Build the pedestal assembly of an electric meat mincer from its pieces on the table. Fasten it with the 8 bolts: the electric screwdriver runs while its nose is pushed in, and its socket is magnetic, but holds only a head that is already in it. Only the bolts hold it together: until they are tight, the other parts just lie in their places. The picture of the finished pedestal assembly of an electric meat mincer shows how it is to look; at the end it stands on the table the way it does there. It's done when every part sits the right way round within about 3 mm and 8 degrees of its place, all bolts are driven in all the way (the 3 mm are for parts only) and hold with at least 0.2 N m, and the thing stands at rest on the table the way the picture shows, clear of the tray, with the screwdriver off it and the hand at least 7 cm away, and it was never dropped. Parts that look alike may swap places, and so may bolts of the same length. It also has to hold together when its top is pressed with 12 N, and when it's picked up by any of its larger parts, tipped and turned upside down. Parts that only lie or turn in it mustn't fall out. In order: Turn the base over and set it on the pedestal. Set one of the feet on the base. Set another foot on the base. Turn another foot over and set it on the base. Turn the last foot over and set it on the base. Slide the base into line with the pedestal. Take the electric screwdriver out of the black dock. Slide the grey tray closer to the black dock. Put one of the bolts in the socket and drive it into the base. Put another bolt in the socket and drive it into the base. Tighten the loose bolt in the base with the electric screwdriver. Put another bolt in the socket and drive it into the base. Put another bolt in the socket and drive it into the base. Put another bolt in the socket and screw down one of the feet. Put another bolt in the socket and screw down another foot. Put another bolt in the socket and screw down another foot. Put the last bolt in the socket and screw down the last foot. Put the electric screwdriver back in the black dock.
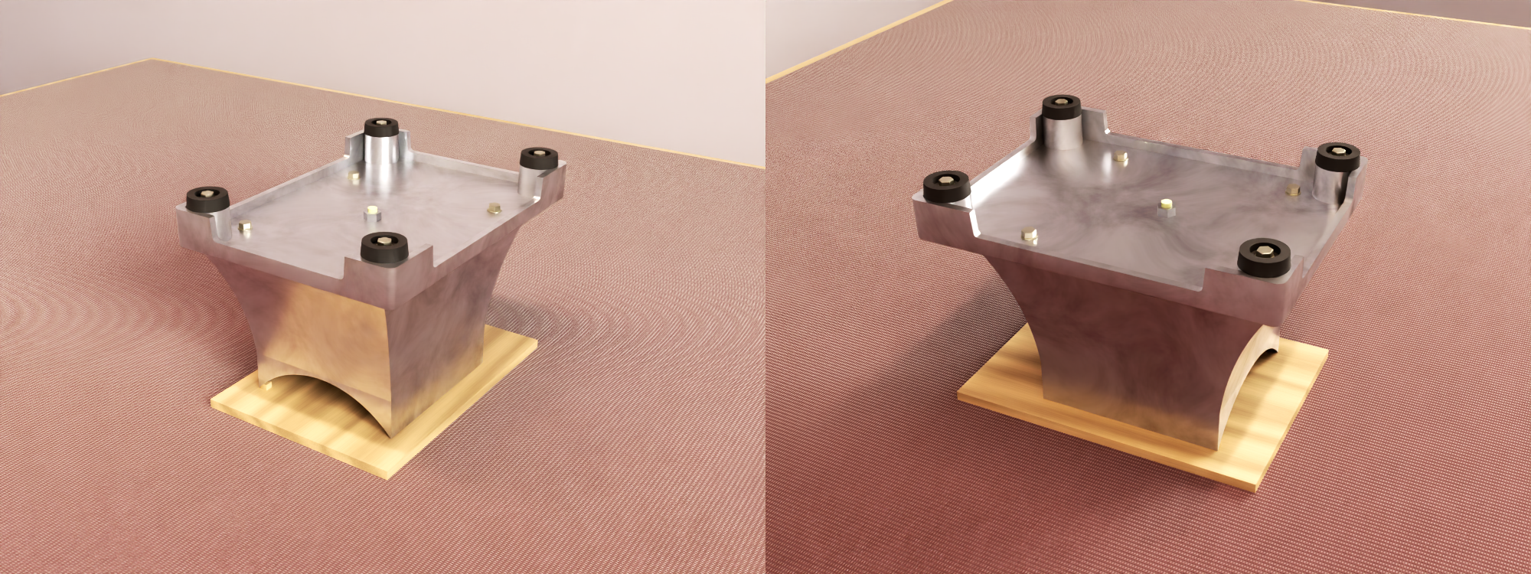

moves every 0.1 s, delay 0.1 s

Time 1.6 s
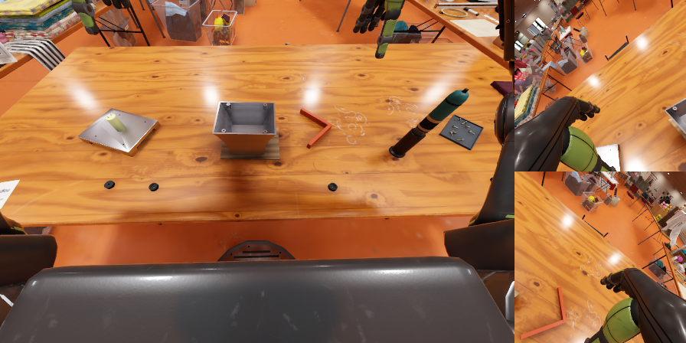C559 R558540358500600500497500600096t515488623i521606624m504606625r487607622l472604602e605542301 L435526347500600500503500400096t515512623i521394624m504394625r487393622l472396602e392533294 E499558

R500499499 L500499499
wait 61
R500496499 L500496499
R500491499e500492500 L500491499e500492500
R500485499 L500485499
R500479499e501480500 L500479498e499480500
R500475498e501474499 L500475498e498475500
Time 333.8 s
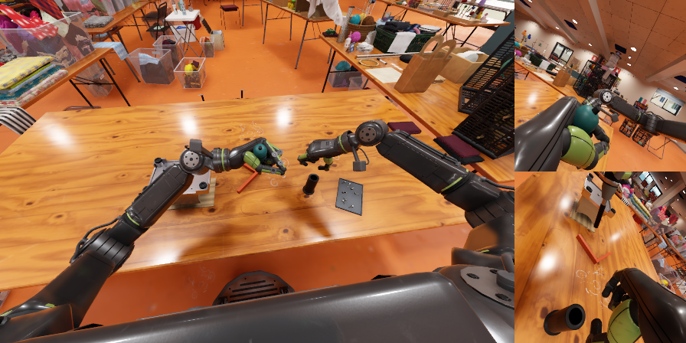C552 R548622352498599510404495528022t517521606i517573608m506544574r490540566l478539560e617577283 L515582317583523449444534424000t513464623i518458622m506456574r491464572l478465570e411607274 E492552

R481491496491497515500 L501511479517508503500t502495499i500503499m500500499r500500499l500500499
R482490495491497515500 L501511480517508503500t500501500i500499501m500500499r500499500l500499500
R482490495491498514500 L502510480517508503500t500503500i499497501m500500499r500499499l500500499
R481491495491498514500 L502510479517508503500t501499499i500499500
R481492495491497515500 L502510477517508503500t501500500i500498501l500500498
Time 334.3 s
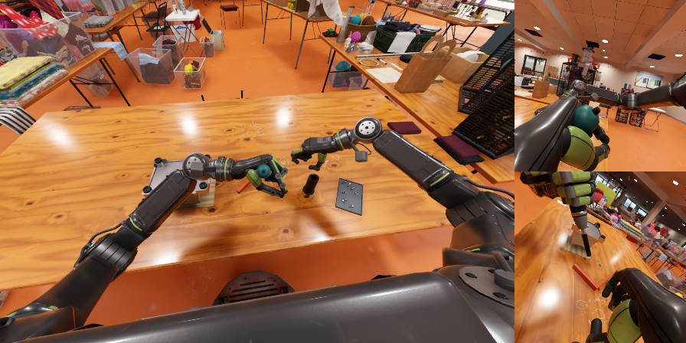C552 R538618350472596492407474527022t517521606i517573608m506544574r490540566l478539560e613582285 L516590307574543448433552447000t512469623i518457623m506456575r491464574l477465573e412610272 E492552

R480493495491497515500t500501500i500499500 L501509476517508503500t501508500i498484501r500498496l501499494
R480494495491498514500 L500509476517508503500t502517501i497477503r500497493l502497491e496497502
R480494495491498514500 L500509478517508503500t503517500i498478501r499496492l502496489
R480493495491497514500t500506499i501495499m500500499r500501499l500500499 L501509478517508503500t503513500i499487500l502496488
R480492495491498514500t501511497i502490496m500500497r500500497l501500497 L501509480516508503500t501505500l502495487
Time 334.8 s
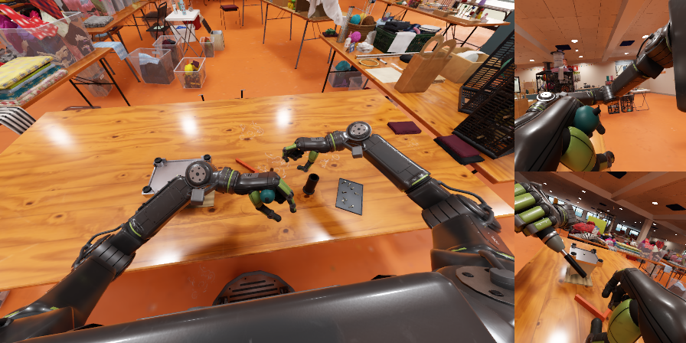C552 R527614347448582475416455529021t517522606i517572608m506544574r490540566l478539560e606590288 L516596295564562454424560475023t515484624i516435626m506456575r491463573l478465571e411609272 E492552

R481494495491498514500t501515495i502486494 L500508483513506502500t499495501i499497500m500501498r500496492l502494486
R483495496492498513500i502490496m500500497r500500497l501501497e485512504 L500505488509504501500t499489501l501494485
R486495497494498510500t501510497i501492498m500500497r500500497l501500498 Lm501501497r500495491
R490495497496499507500t501508498i501493499m500500497r500500497l500500498 L499499498t500493500l502494485
Rt501508498i501492499m500500497r500500497l500500498 Lr500494490
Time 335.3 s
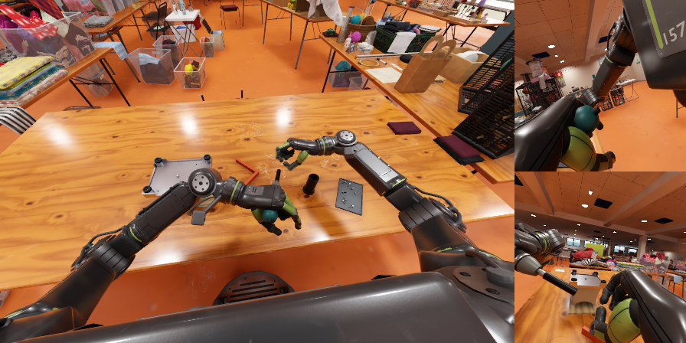C552 R517610345432562461427440533000t518539601i519557602m506544570r490540562l479540556e598597290 L517601288558572461421561494022t515480625i515429625m506457575r490463572l478464570e411610271 E492552

Rt499491505i499506505m500500499r500500499l500500499 Lt500497499m500500498l502494484
R500499498500500500500i498507505m500500507r500500505l500499505 Lr499494490l502494484
Rm500500507l500499505
R499499499 L499498499t500499500l503494484
Lr499494489l502493483
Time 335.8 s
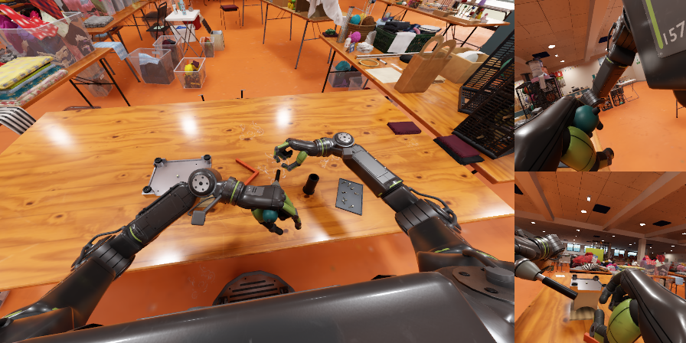C552 R516610344430559460429439534003t518534606i518561608m506543573r491540564l479539558e598598290 L517601288558571461421561494019t515477624i515429625m507457575r490463572l478465570e411610271 E492552

Rr499500501 Ll502493482
Lt500500501m499500498r500494489l503493482
Ll502493482
Ll503494482
Lt499500500l502493482
Lt500500499l502493481
